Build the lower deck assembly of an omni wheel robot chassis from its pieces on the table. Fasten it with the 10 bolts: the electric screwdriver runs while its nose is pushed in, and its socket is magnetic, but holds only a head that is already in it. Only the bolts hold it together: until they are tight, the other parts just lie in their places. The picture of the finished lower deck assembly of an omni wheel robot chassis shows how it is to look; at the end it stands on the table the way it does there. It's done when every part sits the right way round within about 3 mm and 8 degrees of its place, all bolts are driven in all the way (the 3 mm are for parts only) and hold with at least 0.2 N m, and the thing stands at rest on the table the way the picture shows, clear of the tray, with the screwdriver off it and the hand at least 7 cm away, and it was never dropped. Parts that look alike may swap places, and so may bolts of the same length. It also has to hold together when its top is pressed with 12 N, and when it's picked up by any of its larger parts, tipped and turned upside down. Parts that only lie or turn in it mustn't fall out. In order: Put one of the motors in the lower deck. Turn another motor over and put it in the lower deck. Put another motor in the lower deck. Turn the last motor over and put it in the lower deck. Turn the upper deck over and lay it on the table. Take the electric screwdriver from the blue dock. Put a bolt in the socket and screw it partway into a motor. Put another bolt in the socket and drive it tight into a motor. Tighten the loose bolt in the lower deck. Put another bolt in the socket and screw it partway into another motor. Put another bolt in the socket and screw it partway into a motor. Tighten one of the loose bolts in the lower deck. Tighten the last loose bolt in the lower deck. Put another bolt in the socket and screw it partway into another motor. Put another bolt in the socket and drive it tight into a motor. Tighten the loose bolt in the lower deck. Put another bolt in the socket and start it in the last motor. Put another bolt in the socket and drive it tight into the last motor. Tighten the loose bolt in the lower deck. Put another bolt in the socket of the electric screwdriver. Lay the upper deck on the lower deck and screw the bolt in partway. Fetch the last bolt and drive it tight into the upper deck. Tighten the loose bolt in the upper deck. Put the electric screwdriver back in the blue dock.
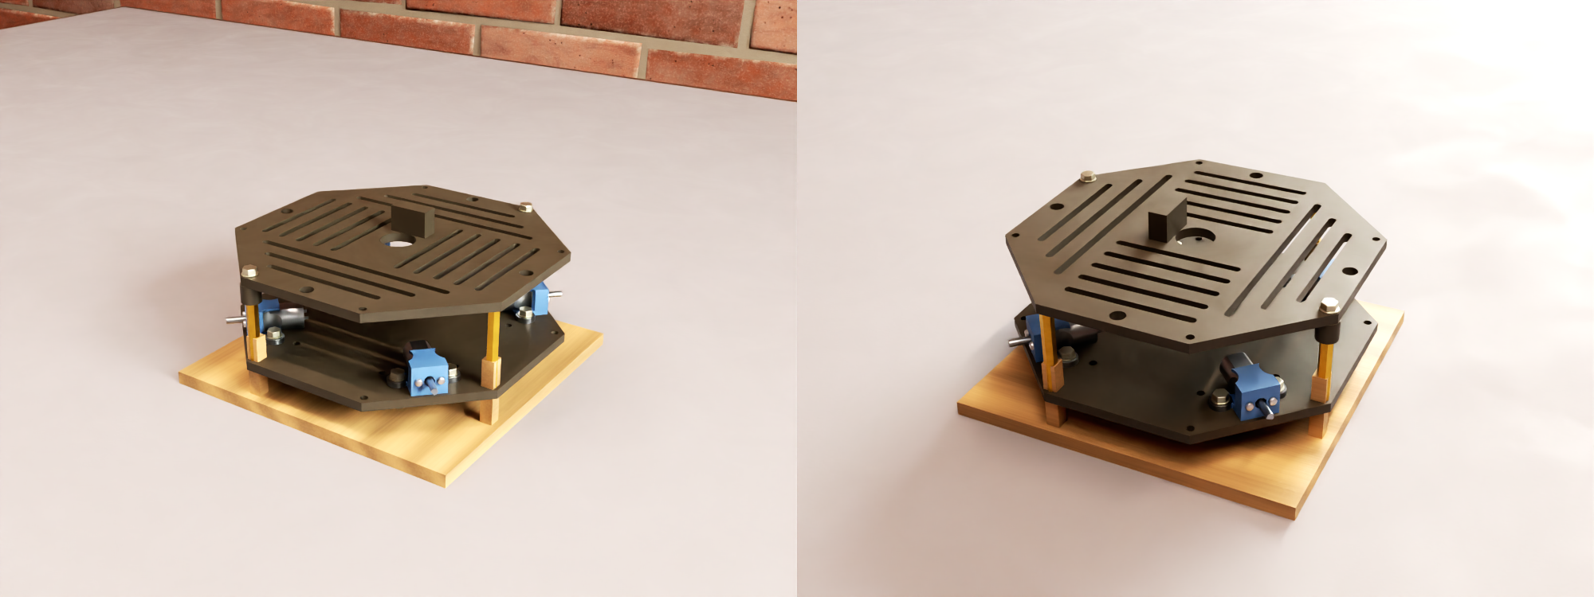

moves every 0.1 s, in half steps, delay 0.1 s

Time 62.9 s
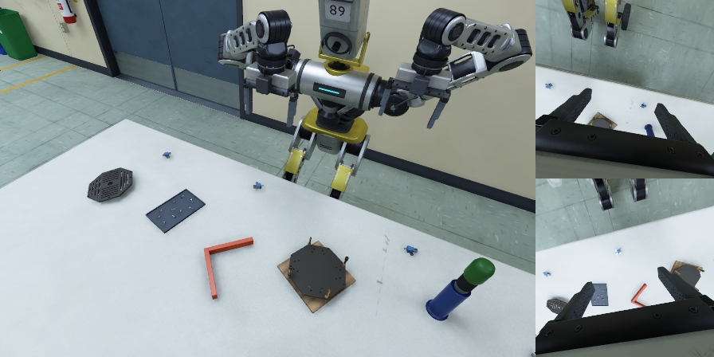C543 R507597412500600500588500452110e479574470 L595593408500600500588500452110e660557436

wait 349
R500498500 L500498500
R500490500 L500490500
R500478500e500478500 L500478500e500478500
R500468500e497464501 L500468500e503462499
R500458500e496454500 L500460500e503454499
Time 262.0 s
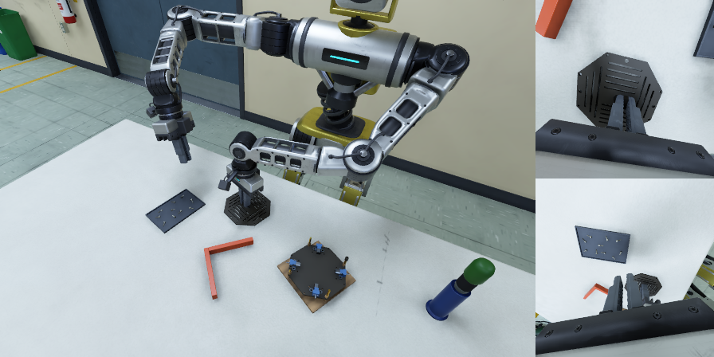C543 R448630406517596477530517594009e441562489 L492662395500600500433500574007e561601376

R469498512519452523500
R472498511516458516500
R477496512513466513500
R481498508510476511500
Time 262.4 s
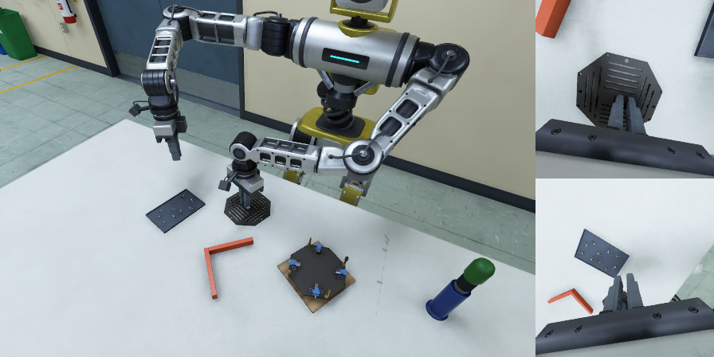C543 R442629409505600494491506599009e439560483 L492663395500600500433500574007e561601376

R488498504506486506500
R493500503503492502500
hold
hold
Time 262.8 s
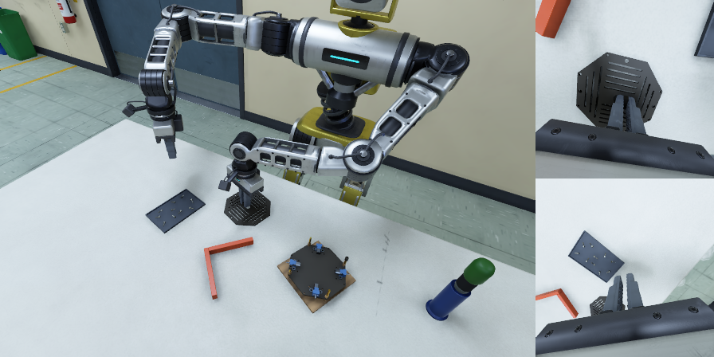C543 R439629411500600500477500597009e439560482 L492663395500600500433500574007e561601376

hold
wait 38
L499504497500500500517
hold
hold
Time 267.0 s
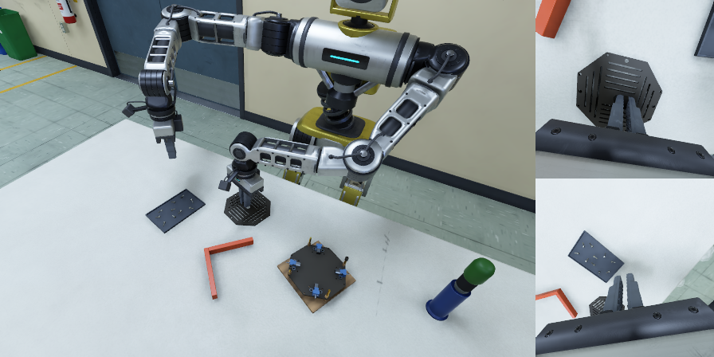C543 R439629411500600500477500597009e439560482 L492663395500600500433500574014e561601376

hold
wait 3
L502488501
L502468501500500500538
L506450494500498500500
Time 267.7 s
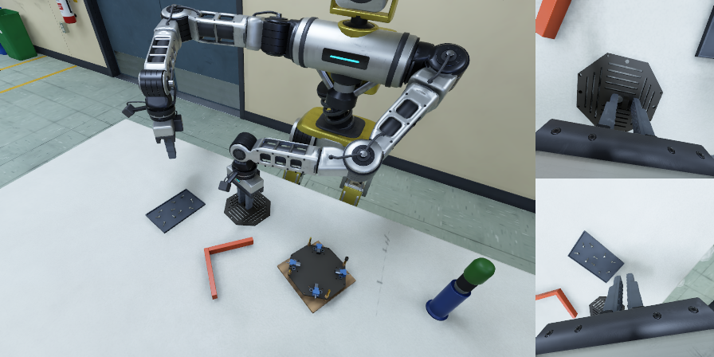C543 R438629411500600500477500597009e439560482 L492662395500600500433500574024e561601375

L516440484500494500500
L535440469500490500500
L554446453501490498500
L563454445501490498500
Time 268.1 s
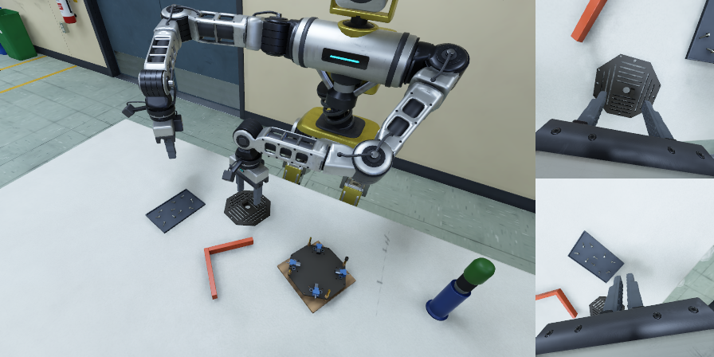C543 R438629411500600500477500597009e439560482 L496650391499600500430500571062e565598369

L566456441500490500500
L566456441500488500500
L567456440501486498500e565468450
L568456438499486497500e567458451
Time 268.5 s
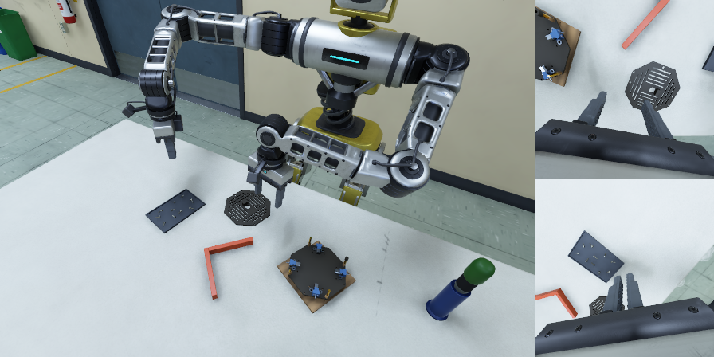C543 R438629411500600500477500597009e439560482 L510639379499600500424499565062e579595357

L569456439499484497500e570452453
Re501494498 L568456441501484498500
L567456440501482498500e573462472
L567456440500482500500e574450474
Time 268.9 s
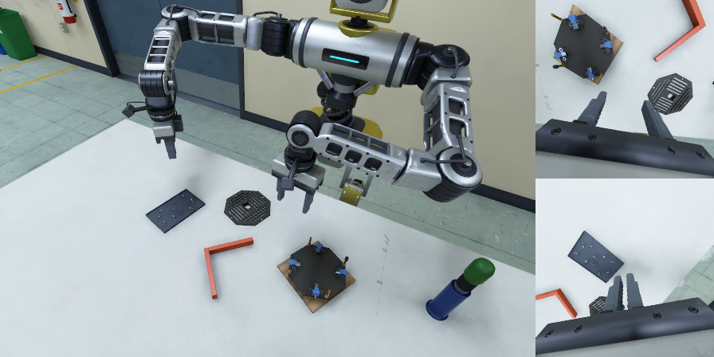C543 R438629411500600500477500597009e439559481 L525629365500600500417500556062e595586347

L567458440500482500500
L567458440501482498500
L568456441501482498500
L568456441500482500500
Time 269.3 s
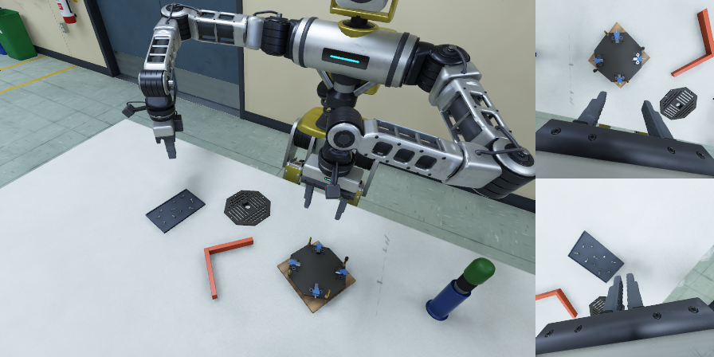C543 R438629411500600500477500597009e439559481 L542618350500600500409500542062e615576343

L567458442500484500500e569460502
L568458441501484498500e564452506
L568456438501484498500
L567456440500486500500
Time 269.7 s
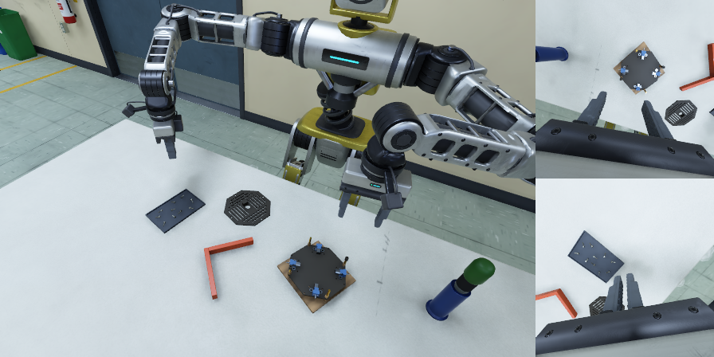C543 R438629411500600500477500597009e439559481 L556610339500600500405500531062e626570344

L570458442498488499500
L568456441498488499500
L567456440500490500500e538466514
Re501506503 L563460442500490500500
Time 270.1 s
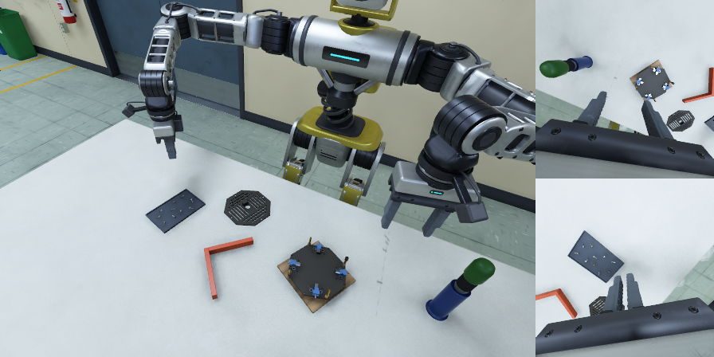C543 R439629411500600500477500597009e439558481 L573599324500600500402500520062e639562348

L559464449500492500500e522478511
L547470461501494498500
L531476472498496499500
L516490484498498499500
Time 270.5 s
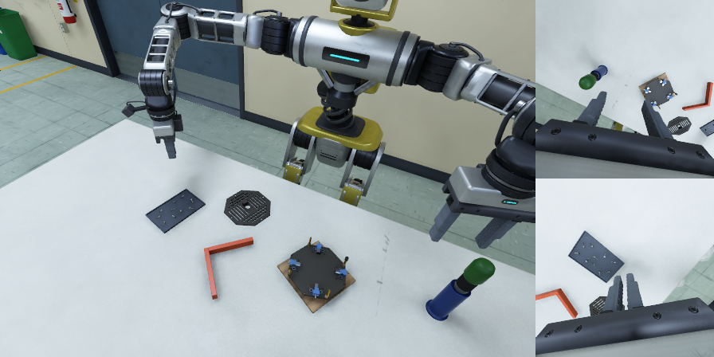C543 R438629411500600500477500597009e439558481 L584592314499600500401499515062e643559349

L506496494
hold
hold
hold
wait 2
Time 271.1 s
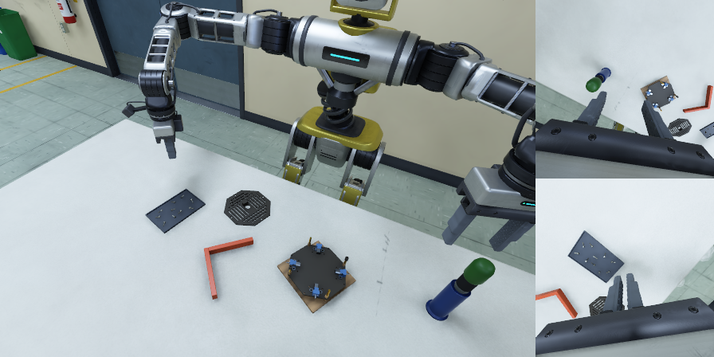C543 R438629411500600500477500597009e439558481 L586590312500600500401500514062e643559350

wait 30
R500510500e501516503 L500510500
R500526500e501532503 L500526500
R500540500e500544500 L500540500
R500548500e500550500 L500548500
